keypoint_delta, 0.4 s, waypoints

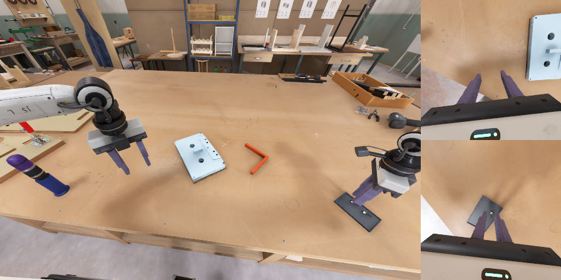R 526 490 224, 7 100 -6, 62 0 78, 23. L -251 394 293, 0 100 1, 85 0 53, 58. Base. Camera 534, 0 68 73, 100 0 0

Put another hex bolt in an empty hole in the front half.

R498509503505500508494500493 B500500500
